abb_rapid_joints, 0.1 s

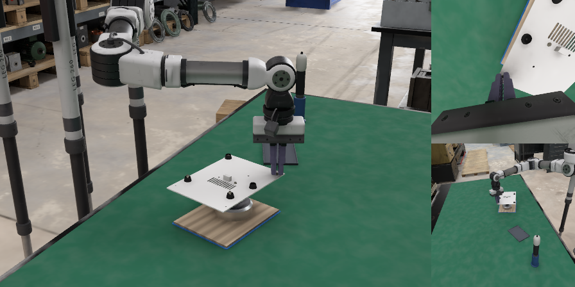R joints 67 82 -92 94 -98 88 92, 749 -183 114, 1 1 -100, -91 -42 -1, 4. Torso joints 684. Base. Camera 1153 -1236 670, -43 81 -40, 88 47 -1
MoveAbsJ [67.2,82.1,-92.3,93.6,-97.9,87.5,91.9], vmax, fine, tool0;
g_MoveTo 4.5;
Set_torso [684.1];
Set_base [0.0,0.0,0.0];

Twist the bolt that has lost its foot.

MoveAbsJ [67.2,82.1,-92.4,93.7,-98.0,87.5,92.0], vmax, fine, tool0;
g_MoveTo 0.0;
